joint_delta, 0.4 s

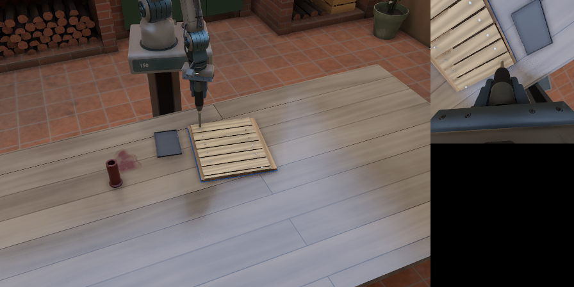R joints -25 26 -3 131 4 23 37, 402 142 187, 0 0 -100, -30 -95 0, 34. Torso joints 604. Base. Camera 1711 56 1097, -74 8 -66, 12 99 0

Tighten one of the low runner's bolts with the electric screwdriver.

R502511501496501493498491 B500500500
